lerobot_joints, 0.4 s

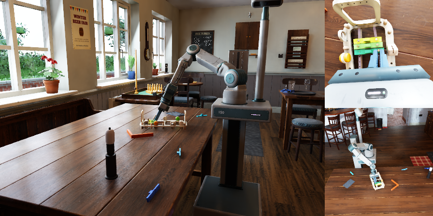R joints 122 61 53 123 -120 38 -90, 171 -497 49, 13 -43 -90, -96 -29 0, 6. Torso joints 539. Base. Camera 1695 92 444, -92 -33 -19, -34 94 0
{"j1.pos": 121.7, "j2.pos": 61.2, "j3.pos": 52.5, "j4.pos": 122.7, "j5.pos": -119.6, "j6.pos": 37.7, "j7.pos": -89.8, "grip.pos": 6, "t1.pos": 539.3, "forward.pos": 0.0, "left.pos": 0.0, "turn_left.pos": 0.0}

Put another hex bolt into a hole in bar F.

{"j1.pos": 121.4, "j2.pos": 61.2, "j3.pos": 52.5, "j4.pos": 122.6, "j5.pos": -119.5, "j6.pos": 37.8, "j7.pos": -89.6, "grip.pos": 3, "t1.pos": 539.3, "forward.pos": -0.1, "left.pos": -0.1, "turn_left.pos": 0.0}
